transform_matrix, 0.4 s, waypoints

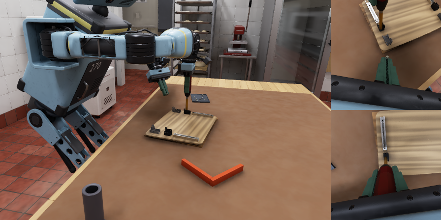R 529 -4 133, 1 0 -100, -1 -100 0, 31. L 415 61 87, 45 -39 -80, -71 -70 -6, 2. Base. Camera 662 -1072 426, -20 92 -35, 98 22 2
right matrix: 1.000 -0.013 0.006 0.529 -0.013 -1.000 -0.004 -0.004 0.006 0.004 -1.000 0.133; gripper: 0.031
left matrix: 0.535 -0.713 0.453 0.415 -0.597 -0.699 -0.394 0.061 0.598 -0.060 -0.800 0.087; gripper: 0.002
base: 0.000 0.000 0.000

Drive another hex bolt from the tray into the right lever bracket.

right matrix: 1.000 -0.013 0.005 0.529 -0.013 -1.000 -0.002 -0.005 0.005 0.002 -1.000 0.130; gripper: 0.000
left matrix: 0.561 -0.651 0.511 0.421 -0.488 -0.759 -0.432 -0.013 0.669 -0.007 -0.744 0.080; gripper: 0.000
